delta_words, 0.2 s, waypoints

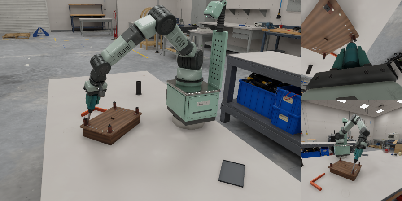R -284 444 1081, -30 90 31, -78 -5 -62, 36. Camera 659, 0 37 93, 100 -1 0

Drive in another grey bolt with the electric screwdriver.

R up 2 tipaway 0 close 36
